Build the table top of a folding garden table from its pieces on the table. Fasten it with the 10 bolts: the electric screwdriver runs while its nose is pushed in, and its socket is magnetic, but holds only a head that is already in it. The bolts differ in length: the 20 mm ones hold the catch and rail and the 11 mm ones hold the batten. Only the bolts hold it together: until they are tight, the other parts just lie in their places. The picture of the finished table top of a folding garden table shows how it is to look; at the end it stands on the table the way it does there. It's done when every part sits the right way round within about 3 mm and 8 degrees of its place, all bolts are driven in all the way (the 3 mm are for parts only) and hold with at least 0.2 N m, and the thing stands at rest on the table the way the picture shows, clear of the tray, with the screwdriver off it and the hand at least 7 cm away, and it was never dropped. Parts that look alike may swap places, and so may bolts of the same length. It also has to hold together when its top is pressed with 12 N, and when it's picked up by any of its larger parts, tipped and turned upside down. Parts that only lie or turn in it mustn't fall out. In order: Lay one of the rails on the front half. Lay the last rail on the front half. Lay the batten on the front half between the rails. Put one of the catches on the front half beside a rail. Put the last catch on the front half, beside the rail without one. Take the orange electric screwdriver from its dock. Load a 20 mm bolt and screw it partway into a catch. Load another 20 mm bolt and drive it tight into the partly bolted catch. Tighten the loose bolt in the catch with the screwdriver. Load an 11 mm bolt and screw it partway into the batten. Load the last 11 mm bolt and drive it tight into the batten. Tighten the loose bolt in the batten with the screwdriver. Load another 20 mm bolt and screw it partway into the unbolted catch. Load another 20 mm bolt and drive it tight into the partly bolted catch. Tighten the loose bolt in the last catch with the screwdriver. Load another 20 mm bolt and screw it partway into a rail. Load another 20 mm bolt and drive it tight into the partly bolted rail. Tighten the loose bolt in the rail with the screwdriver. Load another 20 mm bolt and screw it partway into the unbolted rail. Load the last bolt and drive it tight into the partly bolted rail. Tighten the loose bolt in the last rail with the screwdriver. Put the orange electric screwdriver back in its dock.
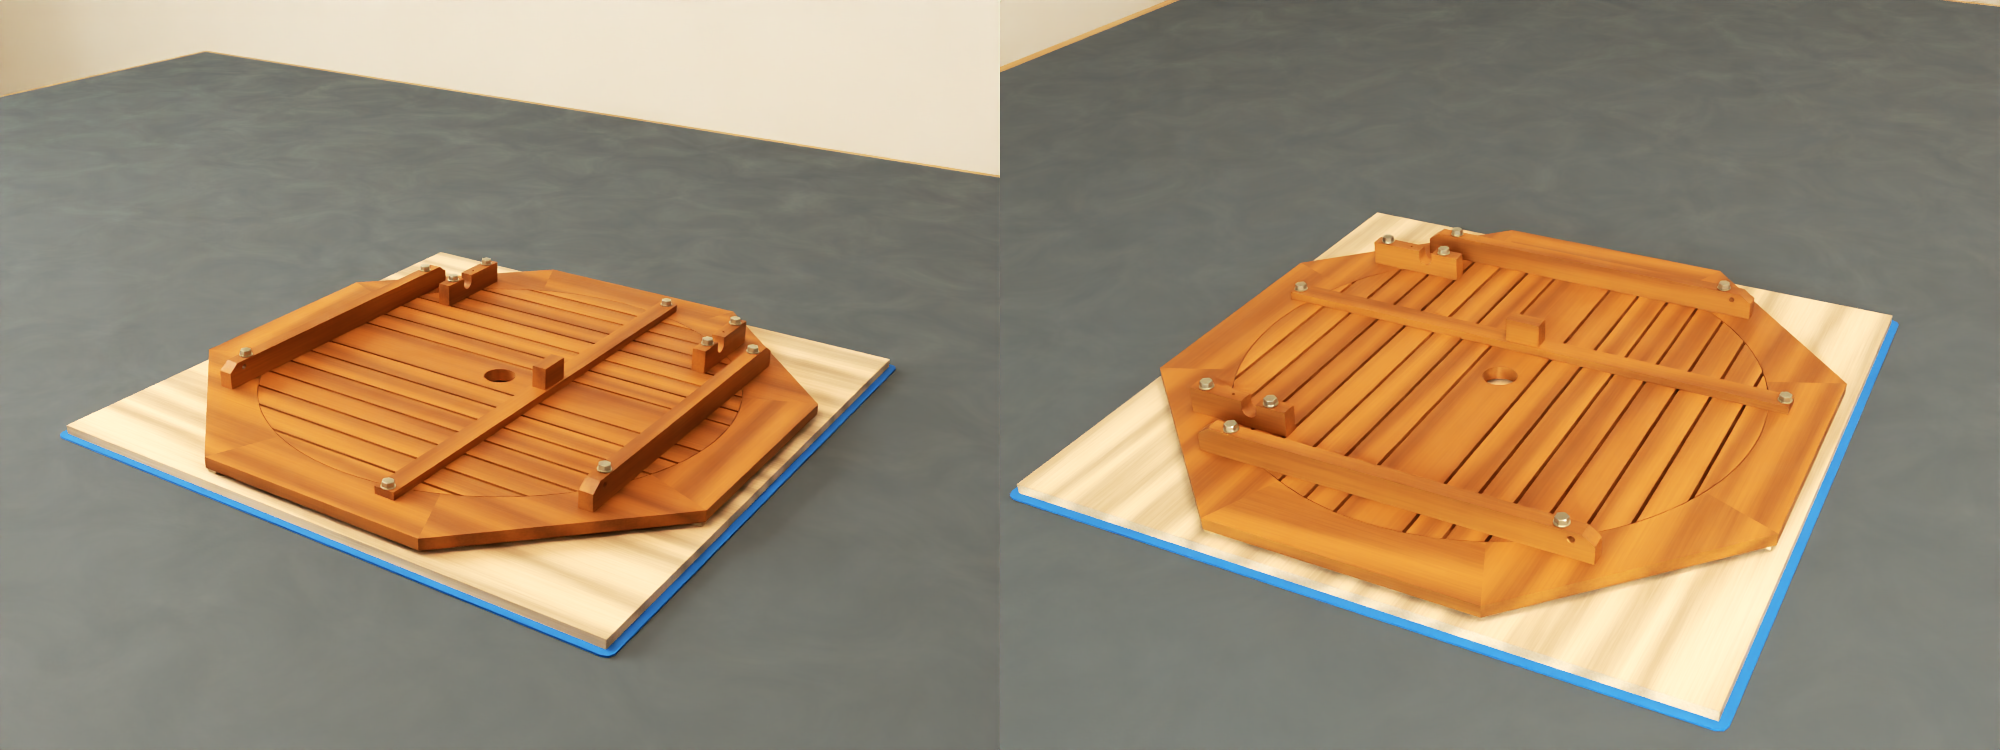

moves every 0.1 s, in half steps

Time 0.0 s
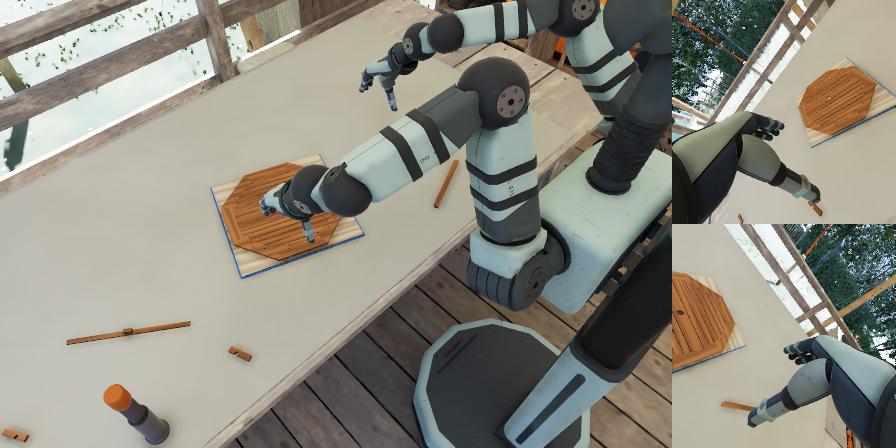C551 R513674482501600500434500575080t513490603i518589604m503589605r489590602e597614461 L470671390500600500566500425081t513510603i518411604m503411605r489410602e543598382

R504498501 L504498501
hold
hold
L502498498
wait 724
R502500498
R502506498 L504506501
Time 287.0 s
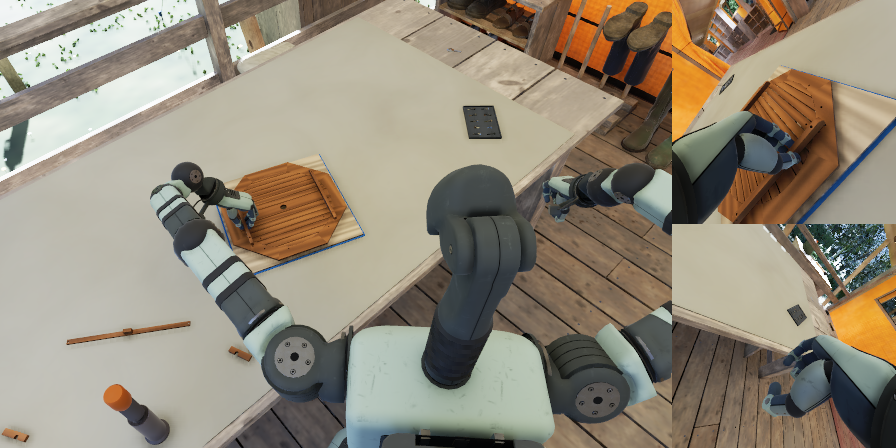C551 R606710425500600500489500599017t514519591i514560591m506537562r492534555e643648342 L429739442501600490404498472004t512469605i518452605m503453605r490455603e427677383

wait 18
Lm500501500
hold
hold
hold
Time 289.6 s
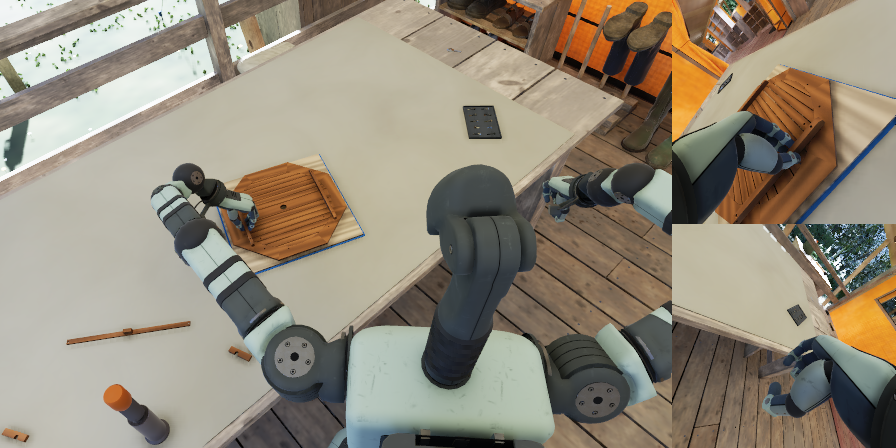C551 R606710425500600500489500599017t514519591i514560591m506537562r492534555e643648342 L429741442500599490404497472004t512469605i518452605m503453605r490455603e427677383

L502504496
hold
L501502496r500501500
hold
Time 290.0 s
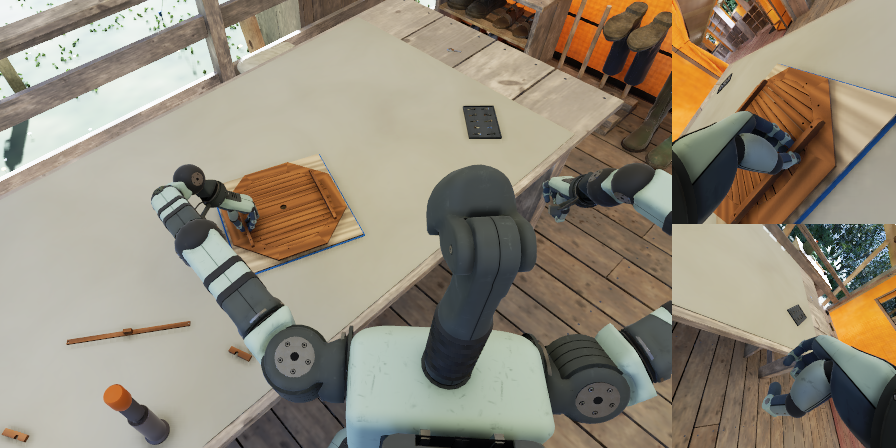C551 R606710425500600500489500599017t514519591i514560591m506537562r492534555e643648342 L429741442500600490404497472004t512469605i518452605m503453605r490455603e427678383

hold
Lr500502499
Lm500502499
hold
hold
hold
hold
hold
hold
hold
hold
hold
Lt499493498
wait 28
L502498498500502500500
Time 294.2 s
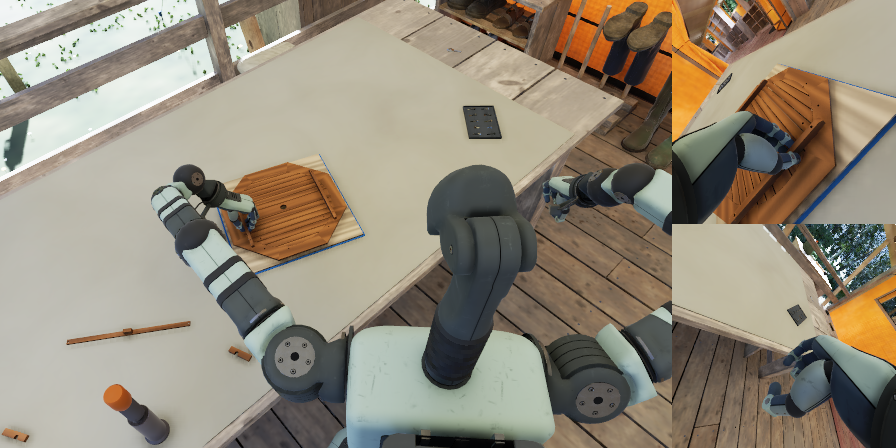C551 R606710425500600500489500599017t514519591i514560591m506537562r492534555e643648342 L429741442500600490404497472004t512469605i518452605m503453605r489455603e427678383

hold
L502500498498500500500
Li500503499
hold
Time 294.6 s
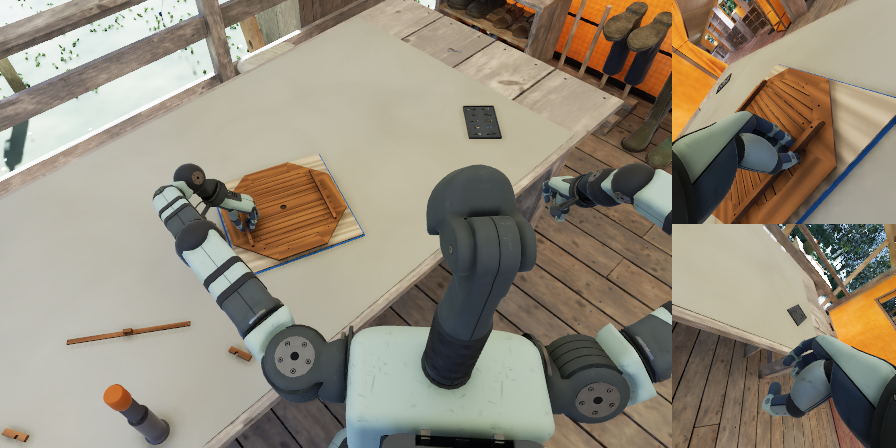C551 R606710425500600500489500599017t514519591i514560591m506537562r492534555e643648342 L430741442500599489404497472004t512469605i518452605m503453605r489455603e427678383

L500500498
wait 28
Lt500492498
hold
hold
hold
hold
hold
hold
hold
hold
hold
hold
hold
hold
hold
hold
hold
Lt500495498i500502499m500501499
Lt500498500i500501500m500501500r500501500
Lt500501500i500499500m500499500r500499500
hold
Lt500501500i500499500m500498500r500498500
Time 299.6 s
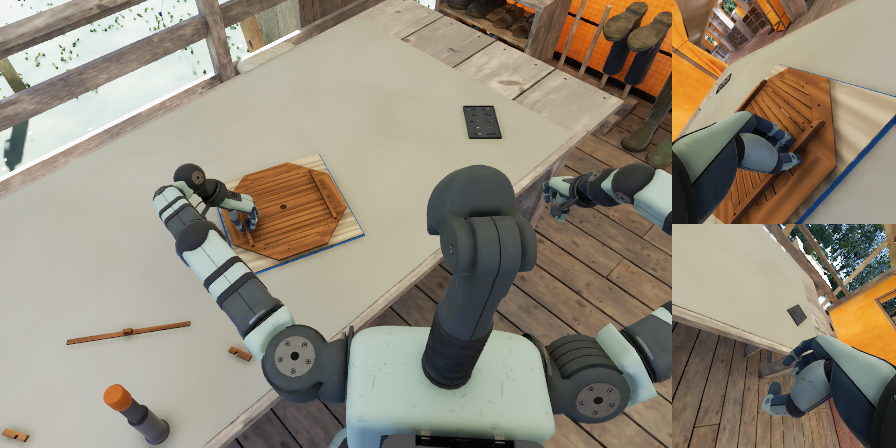C551 R606710425500600500489500599017t514519591i514560591m506537562r492534555e643648342 L430741442500599489404497472006t512471605i518451605m503453605r489454603e427679383

Li500499500m500498500
Lt500503500i500496500m500495501r500496500
Lt500508499i500493500m500491501r500493499
Lt500509499i500492500m500488501r501493499
Lt500506499i500495500m500488500r500492500
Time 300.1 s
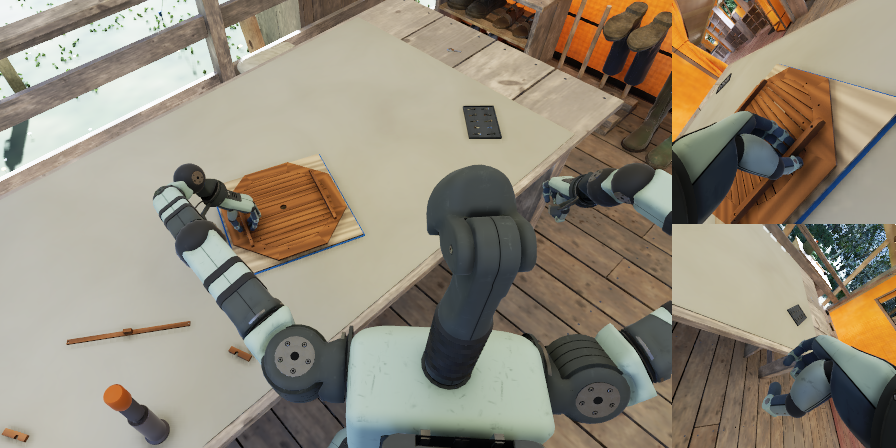C551 R606710425500600500489500599017t514519591i514560591m506537562r492534555e643648342 L429741442500599489404497472019t512477605i518445605m503446605r489448602e427679383

Lt500502499i500499500m500491500
Lm501494501r500497500
Lt500499500
Lm500498501
Lm500499501
Lm500500501
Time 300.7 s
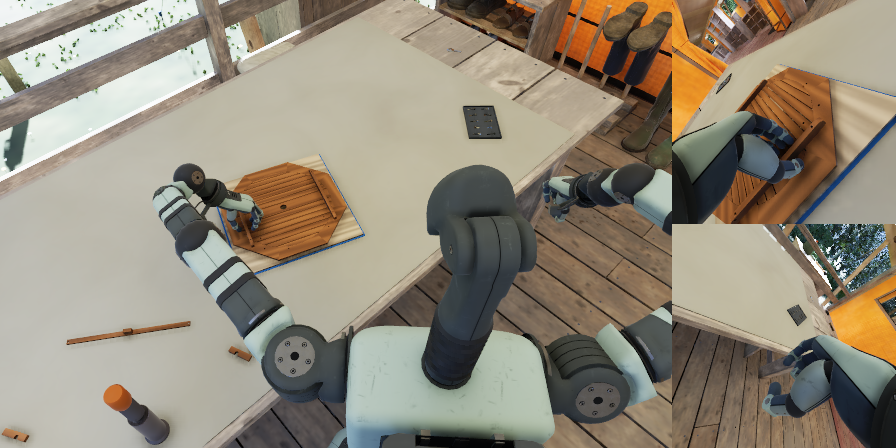C551 R606710425500600500489500599017t514519591i514560591m506537562r492534555e643648342 L430741442500599489404497472024t512478604i518444605m504439605r490443602e427678383

Lm500501501
Lm500501501
Lm500502501
hold
Lm499502501
Lm499503500
hold
hold
Lm500502500
hold
hold
hold
Lm501500500
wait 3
